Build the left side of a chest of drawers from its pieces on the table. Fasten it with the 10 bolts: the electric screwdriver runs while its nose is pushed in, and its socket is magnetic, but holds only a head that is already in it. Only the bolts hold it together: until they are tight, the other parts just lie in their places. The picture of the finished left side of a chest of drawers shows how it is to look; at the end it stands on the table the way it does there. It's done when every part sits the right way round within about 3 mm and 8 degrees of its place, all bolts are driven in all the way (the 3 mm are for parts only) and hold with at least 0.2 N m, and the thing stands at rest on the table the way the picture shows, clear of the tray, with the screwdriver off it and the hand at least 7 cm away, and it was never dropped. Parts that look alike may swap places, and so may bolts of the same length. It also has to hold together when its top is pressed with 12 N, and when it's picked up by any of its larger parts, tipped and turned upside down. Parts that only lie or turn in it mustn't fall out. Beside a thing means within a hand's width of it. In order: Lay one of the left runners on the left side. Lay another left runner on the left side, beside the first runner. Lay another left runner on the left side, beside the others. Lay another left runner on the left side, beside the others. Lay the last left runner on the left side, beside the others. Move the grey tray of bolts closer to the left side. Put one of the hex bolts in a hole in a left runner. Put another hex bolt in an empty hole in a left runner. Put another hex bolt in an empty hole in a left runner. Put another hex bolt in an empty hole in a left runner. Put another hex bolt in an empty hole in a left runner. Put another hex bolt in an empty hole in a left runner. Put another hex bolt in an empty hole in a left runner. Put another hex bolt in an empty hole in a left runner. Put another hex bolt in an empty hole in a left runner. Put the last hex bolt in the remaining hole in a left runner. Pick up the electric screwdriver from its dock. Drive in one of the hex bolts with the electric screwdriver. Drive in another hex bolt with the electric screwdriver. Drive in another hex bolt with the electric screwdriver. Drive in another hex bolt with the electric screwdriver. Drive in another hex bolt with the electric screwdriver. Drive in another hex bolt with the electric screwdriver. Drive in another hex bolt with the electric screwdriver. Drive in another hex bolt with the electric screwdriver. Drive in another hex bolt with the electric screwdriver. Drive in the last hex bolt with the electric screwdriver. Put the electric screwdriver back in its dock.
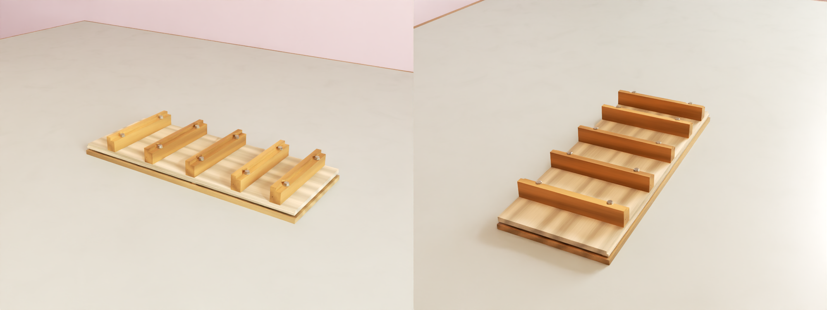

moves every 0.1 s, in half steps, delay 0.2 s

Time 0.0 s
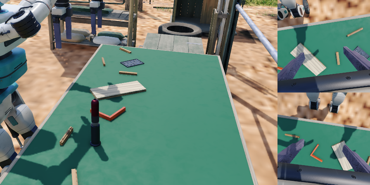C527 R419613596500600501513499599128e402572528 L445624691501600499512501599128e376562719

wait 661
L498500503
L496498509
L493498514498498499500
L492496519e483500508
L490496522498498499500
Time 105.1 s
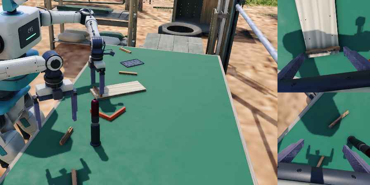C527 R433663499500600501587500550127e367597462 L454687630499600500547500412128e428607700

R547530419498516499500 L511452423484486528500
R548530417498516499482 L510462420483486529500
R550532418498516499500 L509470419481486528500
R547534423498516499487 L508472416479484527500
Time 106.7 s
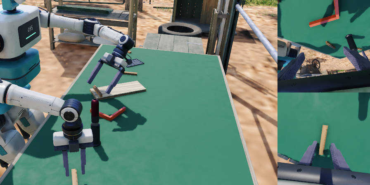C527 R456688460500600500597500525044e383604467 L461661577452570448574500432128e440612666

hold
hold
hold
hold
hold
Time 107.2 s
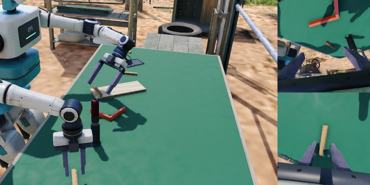C527 R456688460500600500597500525044e383604467 L461661577452570447574500433128e440612666

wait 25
R500504500500500500494
R497510501 L502500501
R497518501
R499530502
R499538502
R497538501
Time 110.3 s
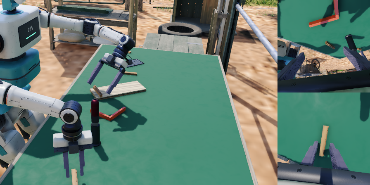C527 R456691460500600500597500525038e383605467 L461661577452570447574500433128e440612666

R497530501
R500520500
R501510498
hold
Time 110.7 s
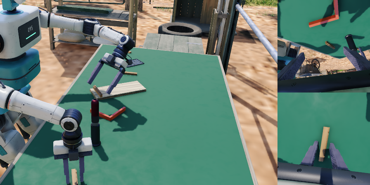C527 R455698460500600500597500525038e384608468 L461661577452570447574500433128e440612666

hold
R500500500500500500475
hold
hold
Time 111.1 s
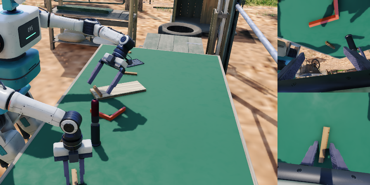C527 R455700460500600500597500525038e384609468 L461661577452570447574500433128e440612666

hold
R500500500500500500492
hold
R500496500500500500492
R500488500
R502472501499498497500
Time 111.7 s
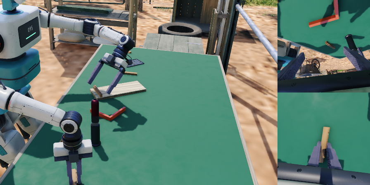C527 R455700460500600500597500525018e384609468 L461661577452570447574500433128e440612666

R501452503501498496500
R494436513502496494500
R478428533503492492500
R463436555505490489500
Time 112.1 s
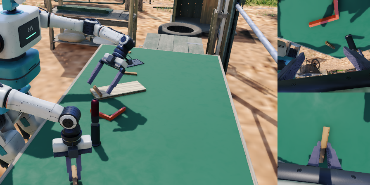C527 R456694460502600500597498526018e381606467 L461661577452570447574500433128e440612666

R453462574507488486500
R453484589508486484500
R462490597509486482500
R471490601509484482500
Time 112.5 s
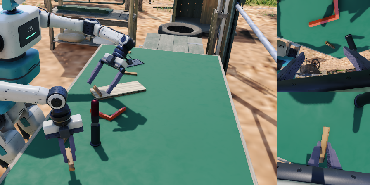C527 R448681471512599503594488533018e366602461 L461661577452570447574500433128e440612666

R478490605511484483500
R484490610511484483500
R489488613512484482500
R495488615512484482500
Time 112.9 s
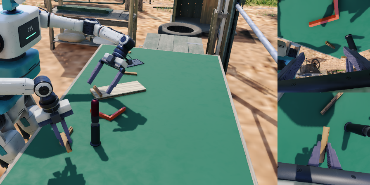C527 R441678494525596511587473542018e355602460 L461661577452570447574500433128e440612666

R501488614512484482500
R508486614514484483500
R512486614514484483500e544500506
R516484612514484483500 Le499508502
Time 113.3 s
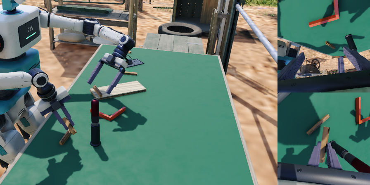C527 R440675519536591522576458549018e356603460 L461661577452570447574500433128e440612666

R523486609514484483500e563504513
R528490605513484484500
R536488601514486486500
R540490592513488487500e571514526
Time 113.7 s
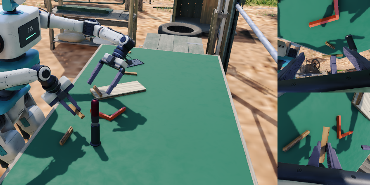C527 R444672544543583536564444553018e368605462 L461661577452570447574501433128e440613666

R544488575511490488500
R540488558508492491500
R532492546507492493500
R523498534506494494500
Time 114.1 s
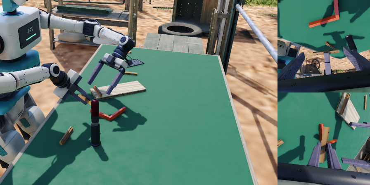C527 R452670564547575547553433553018e384607468 L461662577452570447574501433128e440614666

R515498520
R508496510
R502498504501500498500
hold
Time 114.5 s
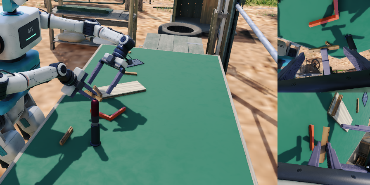C527 R457669572547571552548429552018e390609471 L461661577452570447574500433128e440613666

hold
hold
hold
hold
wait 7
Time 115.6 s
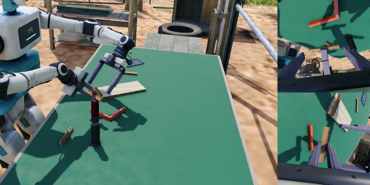C527 R458668573548570553547429552018e390609472 L461661577452570447574500433128e440613666

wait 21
L498504496
L493510493
L486520488
L482526483
L483526482
L484522484
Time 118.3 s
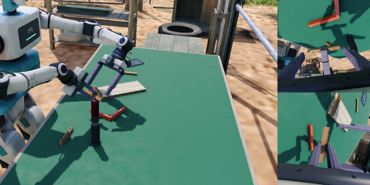C527 R458668573548570553547429552018e390609472 L460663575452570447574500433128e440615665

L491514489498498499500
L494508494
hold
hold
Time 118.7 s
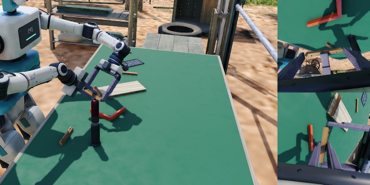C527 R458668573548570553547429552018e390609472 L457668572452570447574500433128e439618665

L501500498500500500485
hold
hold
hold
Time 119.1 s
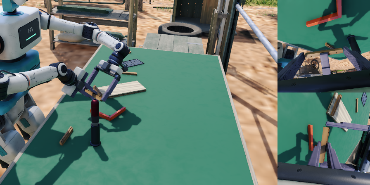C527 R458668573548570553547429552018e390609472 L456669572452570447574500433128e439618665

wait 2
R500500500500500500526
hold
L500500500500500500490
hold
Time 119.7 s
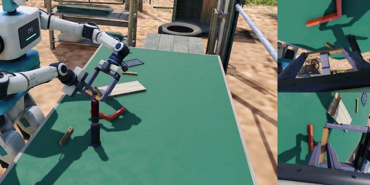C527 R458668573548570553547429552018e390609472 L456669572452570447574500433119e439618665

hold
hold
hold
R496494495
R491484489
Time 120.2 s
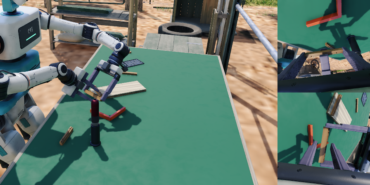C527 R458668573548570553547429552044e390609472 L456669572452570447574500433119e439618665

R481472478499500502500
R473464465498500503500 L499500502
R468466450493500507500 L502502508501502498500
R465472438488500511500 L502506518505504496500e500488507
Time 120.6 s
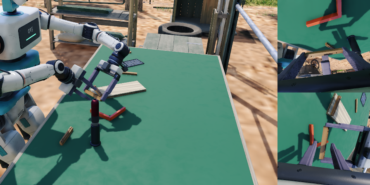C527 R455664569547571552548429552044e387607469 L456669572452570447574500433119e439618665

R466484432484498513500 L503510536509504494500
R467494430482498517500 L503512553512506489500
R470500427481500518500 L507516572516510484500
R471504425479500520500 L511518587519514479500e495474543
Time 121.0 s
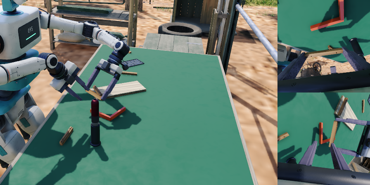C527 R447659555541579545553439559044e376601464 L457670578454574451573500431119e439616667

R472508423478500522500 L511522594522514478500
R473510422477500520500 L512524597523514477500
R473508422477500520500 L514524598521516476500e488476550
R473504422477500520500e494490498 L514520598521516476500
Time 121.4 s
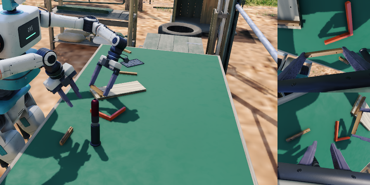C527 R441660538529590532561457567044e370598462 L459675597463587467566499424119e438612677

R473504422477500520500 L514518598521514476500
R474504425478500519500 L515518597518514476500
R475504430479500520500 L510524589517514478500
R478500439482500517500 L511524577514512478500
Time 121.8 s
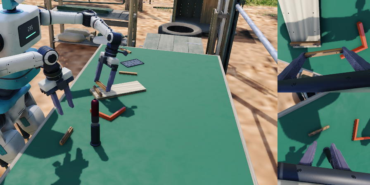C527 R435661521515598516565478572044e368597462 L462679619478596485556500417119e434606689

R482500452484500513500 L509528562513510480500
R486500459486502510500 L507530548511508483500
R490502472490500508500 L504534529508506488500
R493502481495500504500 L503534514504504493500
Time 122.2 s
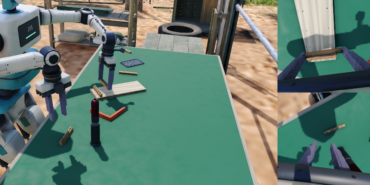C527 R430661509503600504567495574044e367596462 L464685635493600497549500413119e429606699

L501526506503502495500
R499500497499500502500 L500514500
L500506500
hold
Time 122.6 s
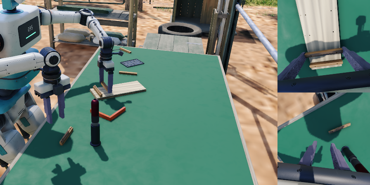C527 R429661505501600500567499574044e367596462 L465691638499600500547501412119e427608701

hold
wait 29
L500504500498500499500
L499508497
L499510497
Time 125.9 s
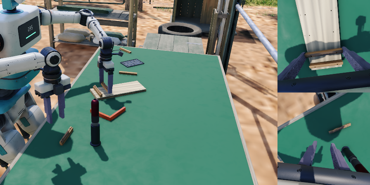C527 R429661505500600500567500574044e367596462 L465692638499600500547501412119e427608701

L501510498
L500510500
L500508500
L500506500
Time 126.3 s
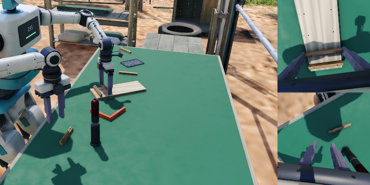C527 R429661505500600500567500574044e367596462 L465694637499600499547500412119e427609701

L500504500
L500504500
L500506500
L500506500
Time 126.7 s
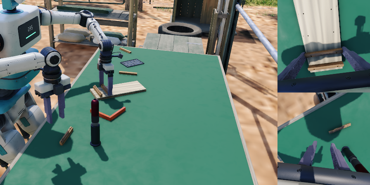C527 R429661505500600500567500574044e367596462 L465695637499600499547500412119e427610701

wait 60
L500506500501500498515
hold
hold
hold
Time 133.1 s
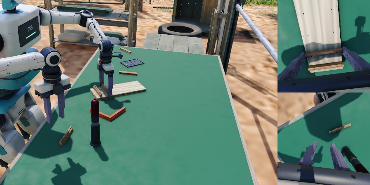C527 R429661505500600500567500574044e367596462 L465695637500600500547500412119e427610701

hold
R501502503 L500494500
R500504507500496500515 L502484501
R501510513500490500500 L501466503
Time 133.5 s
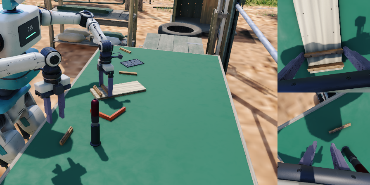C527 R429661505500600500567500574044e367596462 L465696637500600500547500412128e427610700

R503516521500484500534 L499448504499498502500
R507522533500478500500 L496436514500488500500
R510528543500474500540 L487432530500476500500
R509536547500470500536 L480440540500468500500
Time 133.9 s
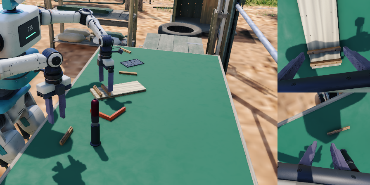C527 R430664509500600500560500580053e369597462 L465687638500600499548500412128e427607702

R510540550501468498533 L475454544499464502500
R511542548501468498500 L474466545501464503500
R509542544500470500511 L475470548501464503500e464482536
R507546536500474500500 L474472550502462501500
